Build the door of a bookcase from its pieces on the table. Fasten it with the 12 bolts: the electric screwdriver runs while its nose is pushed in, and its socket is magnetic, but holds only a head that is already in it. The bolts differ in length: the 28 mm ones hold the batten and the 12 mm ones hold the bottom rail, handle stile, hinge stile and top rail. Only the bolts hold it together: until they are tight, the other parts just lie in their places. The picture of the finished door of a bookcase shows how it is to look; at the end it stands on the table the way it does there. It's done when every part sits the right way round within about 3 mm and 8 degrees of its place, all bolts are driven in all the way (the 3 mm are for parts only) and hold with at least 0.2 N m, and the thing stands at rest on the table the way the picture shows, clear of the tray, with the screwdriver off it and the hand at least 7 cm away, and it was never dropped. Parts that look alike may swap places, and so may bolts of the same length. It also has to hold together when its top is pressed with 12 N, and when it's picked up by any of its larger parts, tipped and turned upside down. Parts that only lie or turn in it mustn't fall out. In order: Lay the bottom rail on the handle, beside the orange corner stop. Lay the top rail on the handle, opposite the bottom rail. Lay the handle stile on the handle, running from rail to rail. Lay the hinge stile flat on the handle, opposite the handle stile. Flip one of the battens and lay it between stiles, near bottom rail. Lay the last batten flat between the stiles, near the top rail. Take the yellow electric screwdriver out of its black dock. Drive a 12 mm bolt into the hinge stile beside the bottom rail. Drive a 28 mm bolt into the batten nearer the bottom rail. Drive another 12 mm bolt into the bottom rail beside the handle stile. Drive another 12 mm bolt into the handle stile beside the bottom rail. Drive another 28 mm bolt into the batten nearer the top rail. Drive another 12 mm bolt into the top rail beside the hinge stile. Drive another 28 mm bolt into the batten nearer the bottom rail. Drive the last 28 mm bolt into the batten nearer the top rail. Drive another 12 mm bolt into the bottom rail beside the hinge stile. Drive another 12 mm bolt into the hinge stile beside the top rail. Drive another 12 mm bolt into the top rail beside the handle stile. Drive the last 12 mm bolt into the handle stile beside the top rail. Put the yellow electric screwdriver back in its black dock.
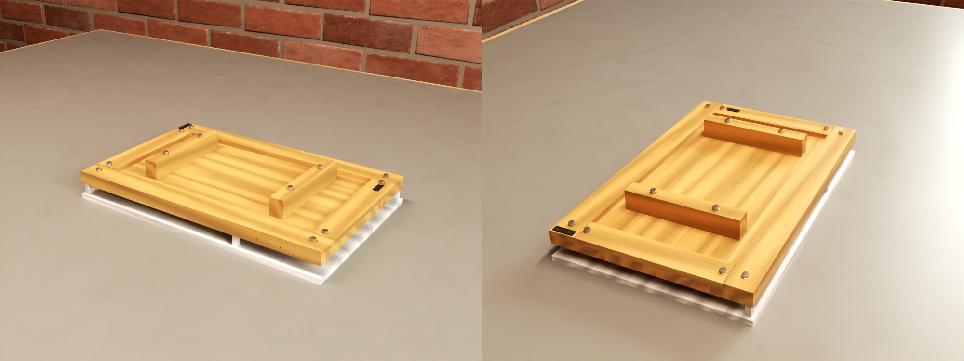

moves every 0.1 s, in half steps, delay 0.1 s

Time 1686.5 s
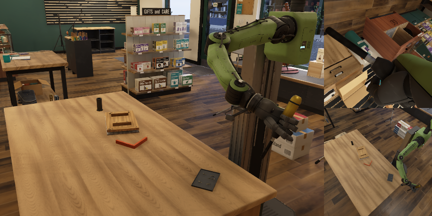C521 R597585431524510403587543525000t535565602i520539566m505538566r490535560e559537536

hold
hold
hold
Rm501508494
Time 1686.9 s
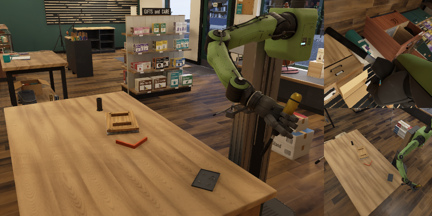C521 R597585432523510403587543524000t535565602i520539566m505538566r490535560e559535537

hold
R502506506501500502500
R502524514502500506500r499508495
R501548523502502510500
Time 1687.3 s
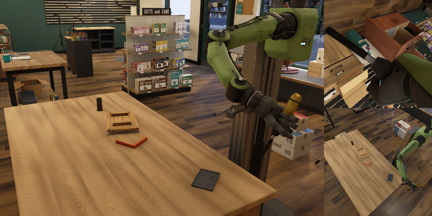C521 R597586432522510403587544524000t535565602i520539566m506538566r490535560e559536537

R500564532501502513500m499508495
R500574543502502514500
R499580550504502516500r499508494
R497582555505504517500
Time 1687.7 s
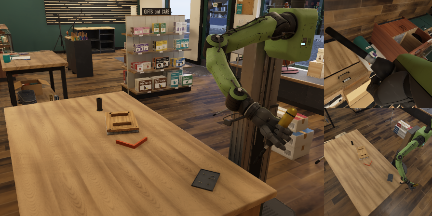C521 R597600439520512403582552523000t535565602i520539566m505538566r490535560e558540540

R496582558503506518500
R495580561502506516500
R492578564504506516500
R490576565504508516500i500508492
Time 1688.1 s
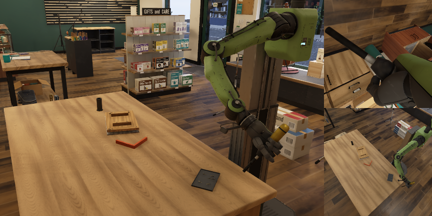C521 R595617451515515402577561521000t535565602i520539566m505538566r490535560e557548548

R490576565504508516500
R489574567504510516500
R487572568504510516500
R487570568504512516500
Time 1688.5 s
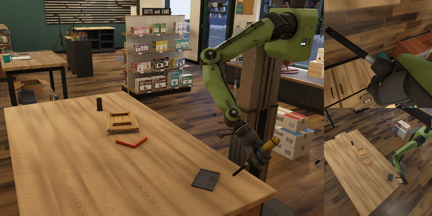C521 R593634465506518402570569517000t535565602i520539566m505538566r490535560e558557558

R486572566507512517500r500508494
R489572567508512519500
R489572567508512520500i501508491
R491572567510512520500
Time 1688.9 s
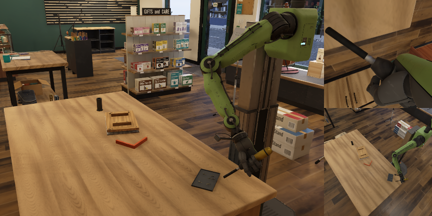C521 R589650478495521402562577514000t535565602i520539566m505538566r491535560e561568570

R491572567513510521500m500508494
R494572565513510521500r499507493
R502566562514508518500
R507556553513506516500
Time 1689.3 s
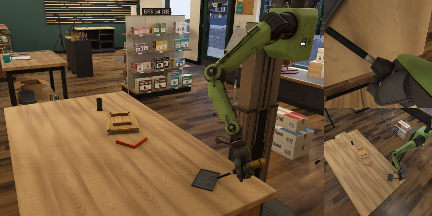C521 R587666491484526405551585515000t535565602i520539566m505538566r490535560e569578580

R507540544512502513500
R507524534509502507500
R507508521
hold
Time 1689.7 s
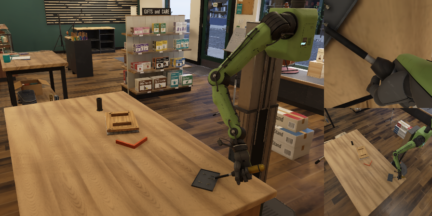C521 R589674498480531407545587519000t535565602i520539566m505538566r490535560e575584585

hold
hold
Ri501508492
Rr500508494
hold
hold
hold
hold
Rr499508494
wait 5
Rm500508495
hold
hold
hold
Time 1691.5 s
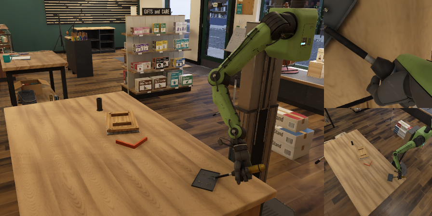C521 R589674499480531407545587520000t535565602i520539566m506538566r491535560e575584585

hold
hold
hold
Rr499508495
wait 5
Rr499508494
hold
hold
hold
Ri501508491
hold
Rr499507493
hold
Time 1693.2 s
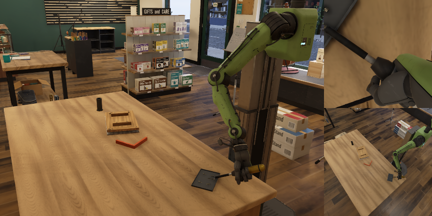C521 R589674499480531407545587520000t535565602i520539566m505538566r490535560e575584585

hold
hold
hold
Rr500508494
hold
hold
hold
hold
hold
hold
hold
hold
Ri500508491
Rr499508494
hold
hold
hold
hold
hold
hold
hold
Ri501508492
hold
hold
hold
hold
hold
hold
hold
hold
hold
hold
hold
hold
hold
hold
hold
hold
hold
hold
hold
hold
hold
Ri501508491
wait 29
Rr499508495
hold
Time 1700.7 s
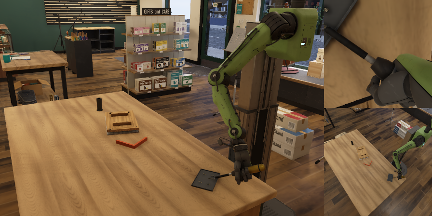C521 R589674499480531407545587520000t535565602i520539566m506538566r490535560e575584585

hold
hold
Rr499508494
hold
hold
Ri500508492
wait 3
Rm500508494
Rr500508493
Ri501508491
hold
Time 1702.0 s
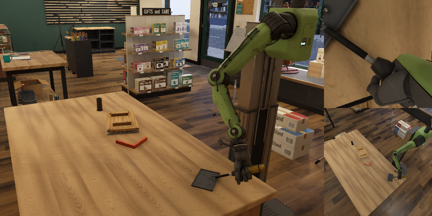C521 R589674499480531407545587520000t535565602i520539566m505538566r490535560e575584585

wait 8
Rm499508494
hold
hold
hold
hold
Rm500508495
hold
Rr499508494
hold
hold
hold
hold
hold
Rm501508495
hold
hold
Ri501508492
hold
hold
hold
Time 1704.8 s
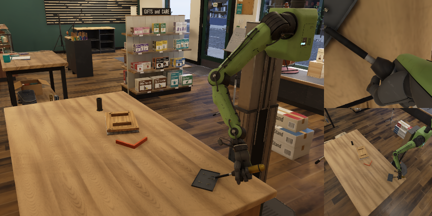C521 R589674499480531407545587520000t535565602i520539566m505538566r490535560e575584585

Rm499508494
hold
hold
hold
hold
hold
Ri501508491
Rm500508495
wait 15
R500500504
R502506504501500502500
R502510504
R500506504
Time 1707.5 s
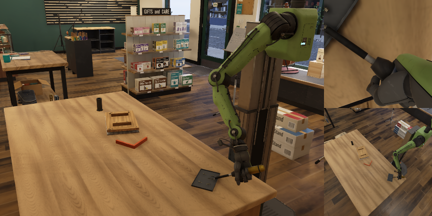C521 R589675498480531407544588519000t535565602i520539566m505538566r490535560e576585585

R496502506
R497498508
R497498508
hold
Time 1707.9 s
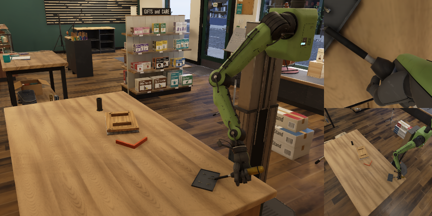C521 R588676499480531407544588519000t535565602i520539566m505538566r490535560e577586585

R498498505
hold
R498498505
hold
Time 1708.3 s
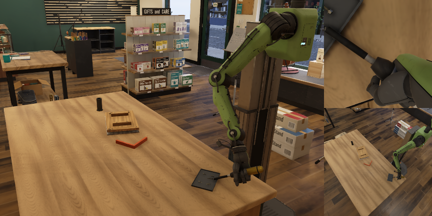C521 R587676499480531407544588519000t535565602i520539566m505538566r490535560e576585585

R498500505m501508494
R496500502502502499500i500508492
R494498500502504499500
R492498501
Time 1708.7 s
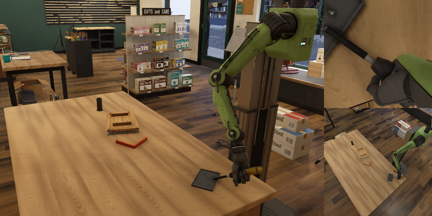C521 R586676498479531407544588519000t535565602i520539566m506538566r490535560e576585585

R490498506502502499500m500508495
R489498509
R489498509
R488498507m499508494
